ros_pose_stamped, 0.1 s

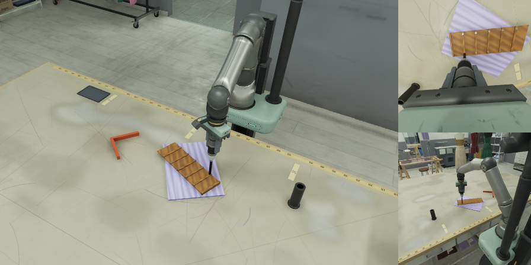R 576 93 176, 1 -1 -100, -37 -93 0, 36. Base. Camera 1444 443 1030, -69 -33 -65, -47 88 5
pose: {position: {x: 0.5764, y: 0.0932, z: 0.1765}, orientation: {x: 0.982, y: -0.191, z: 0.003, w: 0.002}}
gripper: {position: 0.0362}
base: {forward: 0.0000, left: 0.0000, turn_left: 0.000}

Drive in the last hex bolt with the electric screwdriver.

pose: {position: {x: 0.5760, y: 0.0936, z: 0.1735}, orientation: {x: 0.982, y: -0.191, z: -0.001, w: -0.001}}
gripper: {position: 0.0002}
